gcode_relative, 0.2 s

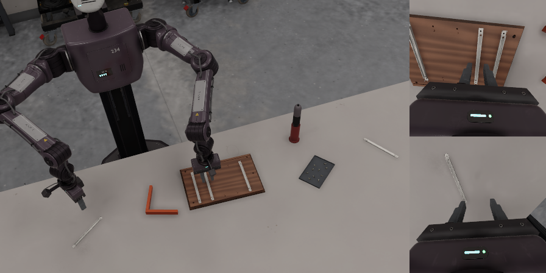R 536 -294 872, 0 1 -100, -93 -38 0, 56. L 604 222 821, 1 0 -100, -14 -99 0, 26. Base. Camera 1666 -96 2324, -64 19 -75, 37 93 -7

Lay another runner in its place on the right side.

T1 G91 G1 X36.4 Y-2.0 Z-11.6 A-0.2 B-0.1 C6.4 S56.3
T2 G91 G1 X-0.2 Y0.6 Z12.0
